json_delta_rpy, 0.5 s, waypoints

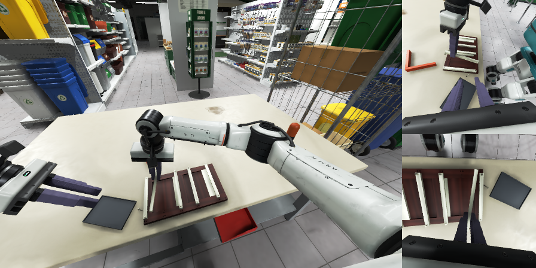R 506 59 74, 9 14 -99, 16 98 15, 9. L 431 225 141, -5 -68 -73, -96 -16 22, 34. Base. Head -16 38. Camera 153 -24 531, 76 -22 -61, -27 -96 0

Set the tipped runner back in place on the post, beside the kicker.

{"right": {"position": {"x": -16.2, "y": -39.5, "z": 21.4}, "rotation": {"roll": 23.6, "pitch": -6.3, "yaw": -10.5}, "grip": 0.00}, "left": {"position": {"x": 13.3, "y": -87.2, "z": 24.4}, "rotation": {"roll": 12.2, "pitch": 16.8, "yaw": 16.0}}, "base": {"forward": 0.0, "left": -0.1, "turn_left": 0.0}, "head": {"pan": 0.1, "tilt": 0.0}}
